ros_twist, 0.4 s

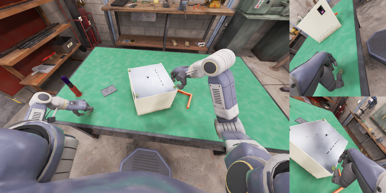R 485 -115 987, 0 0 -100, 87 50 0, 13, tips 18 27 107, 17 67 108, 7 44 74, -10 40 66, -22 39 59. L 337 432 782, 0 -1 -100, -50 86 -1, 14, tips 18 -26 106, 17 -68 108, 6 -43 74, -10 -40 66, -21 -39 59. Base. Camera 105 10 1381, 57 7 -82, 13 -99 0

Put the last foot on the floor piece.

right_twist: {linear: {x: 0.000, y: 0.000, z: 0.000}, angular: {x: 0.00, y: 0.00, z: 0.00}}
right_gripper: {position: 0.013}
right_thumb: {thumb_x: 0.000, thumb_y: 0.000, thumb_z: 0.000}
right_index: {index_x: 0.000, index_y: 0.000, index_z: 0.000}
right_middle: {middle_x: 0.000, middle_y: 0.000, middle_z: 0.000}
right_ring: {ring_x: 0.000, ring_y: 0.000, ring_z: 0.000}
right_little: {little_x: 0.000, little_y: 0.000, little_z: 0.000}
left_twist: {linear: {x: 0.004, y: 0.003, z: -0.018}, angular: {x: 0.00, y: 0.00, z: 0.00}}
left_gripper: {position: 0.014}
left_thumb: {thumb_x: 0.000, thumb_y: 0.000, thumb_z: 0.000}
left_index: {index_x: 0.000, index_y: 0.000, index_z: 0.000}
left_middle: {middle_x: 0.000, middle_y: 0.000, middle_z: 0.000}
left_ring: {ring_x: 0.000, ring_y: 0.000, ring_z: 0.000}
left_little: {little_x: 0.000, little_y: 0.000, little_z: 0.000}
cmd_vel: {linear: {x: 0.000, y: 0.000}, angular: {z: 0.000}}
